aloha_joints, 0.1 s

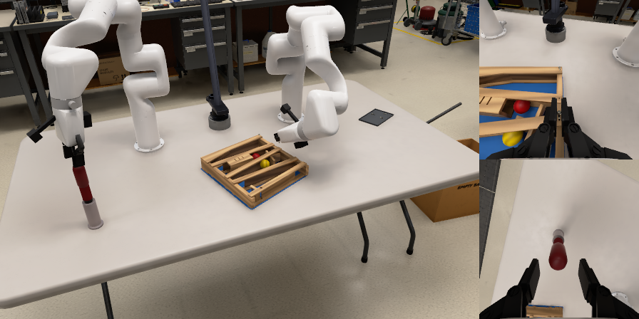R joints -8 0 -18 113 -6 61 45, 501 -566 261, 5 -13 -99, -93 -37 0, 58. L joints 15 31 -1 105 27 97 -159, 376 133 108, -82 -25 -52, -29 96 0, 6. Camera 1566 -414 833, -81 26 -53, 33 94 -4
[0.259, 0.544, -0.015, 1.838, 0.466, 1.699, -2.776, 0.07, -0.131, 0.002, -0.322, 1.970, -0.109, 1.071, 0.789, 0.65]

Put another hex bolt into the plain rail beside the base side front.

[0.270, 0.516, -0.013, 1.879, 0.465, 1.666, -2.771, 0.00, -0.131, 0.002, -0.322, 1.970, -0.110, 1.071, 0.789, 0.65]
